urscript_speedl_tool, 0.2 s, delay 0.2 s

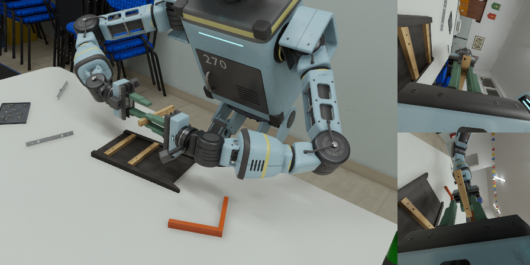R -108 556 1073, 78 0 -62, 0 -100 -1, 34. L -92 556 1010, -78 0 62, 0 -100 0, 15. Base. Camera 1461, 4 50 87, 100 -8 0

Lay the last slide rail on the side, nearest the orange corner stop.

speedl(in_tool([-0.007, 0.002, 0.053, 0.00, 0.00, 0.00]), a=5) # right
rq_move(175) # right
speedl(in_tool([0.000, 0.000, 0.000, 0.00, 0.00, 0.00]), a=5) # left
rq_move(255) # left
set_base([0.000, 0.000, 0.00])
